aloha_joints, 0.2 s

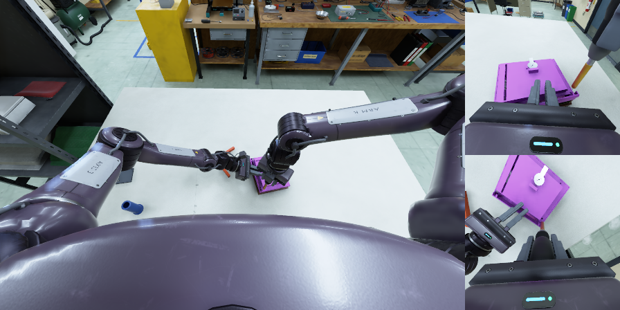R joints 96 40 -120 124 -66 -10 28, 341 -144 180, -1 0 -100, -60 -80 0, 34. L joints 64 15 -125 71 10 25 -119, 417 -133 80, -8 -89 -44, -100 9 0, 10. Torso joints 826. Base. Head 0 60. Camera 123 -1 760, 50 0 -87, 0 -100 0
[1.109, 0.269, -2.182, 1.246, 0.180, 0.436, -2.083, 0.09, 1.678, 0.691, -2.087, 2.169, -1.146, -0.168, 0.496, 0.31, 0.826, 0.000, 0.000, 0.000, 0.000, 1.048]

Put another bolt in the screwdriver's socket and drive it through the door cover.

[1.104, 0.265, -2.182, 1.237, 0.182, 0.439, -2.084, 0.09, 1.671, 0.686, -2.089, 2.163, -1.142, -0.174, 0.494, 0.00, 0.826, 0.000, 0.000, 0.000, 0.000, 1.049]
